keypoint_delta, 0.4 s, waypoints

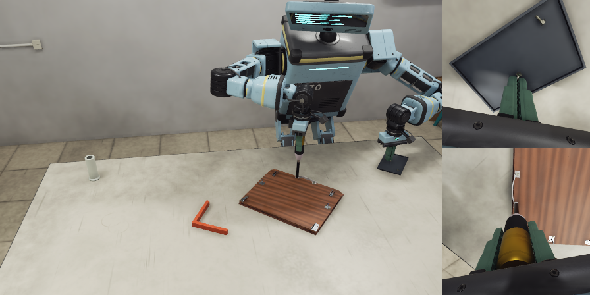R 277 827 1357, 1 100 0, -32 0 -95, 35. L 691 980 1490, 0 100 0, -97 0 -23, 2. Base. Camera 995, -2 52 85, 100 3 0

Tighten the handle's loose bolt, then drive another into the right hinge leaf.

R499494499498501492505501510 L500501500505500501496500499 B500500500
